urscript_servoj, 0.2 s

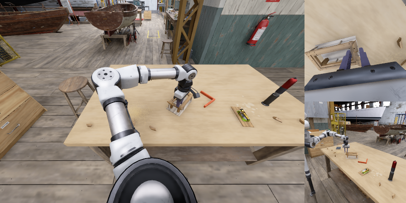R joints -33 105 93 107 76 82 58, 693 -175 113, 1 -1 -100, -76 66 -1, 25. Torso joints 559. Base. Head 0 46. Camera 250 0 592, 69 0 -72, 0 -100 0
servoj([-0.5723, 1.8384, 1.6246, 1.8636, 1.3340, 1.4363, 1.0162])
rq_move(196)
set_torso([0.559])
set_base([0.000, 0.000, 0.0000])
set_head([-0.0011, 0.8041])

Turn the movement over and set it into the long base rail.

servoj([-0.5734, 1.8483, 1.6175, 1.8616, 1.3227, 1.4407, 1.0187])
set_torso([0.567])
